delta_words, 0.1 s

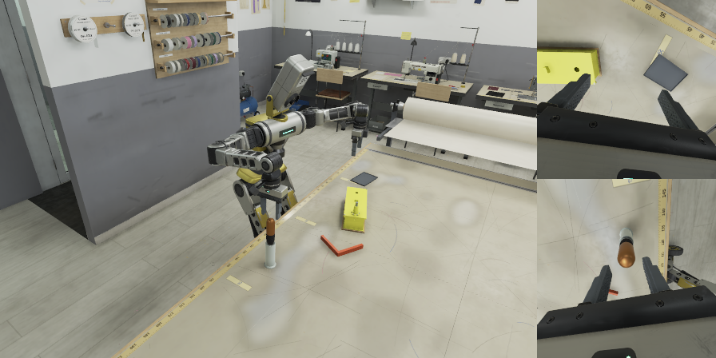R 16 733 1083, 0 100 0, -85 0 53, 50. L 464 734 1677, 0 100 0, 45 0 89, 108. Base. Camera 982, 0 48 88, 100 -1 0

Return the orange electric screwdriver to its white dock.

done
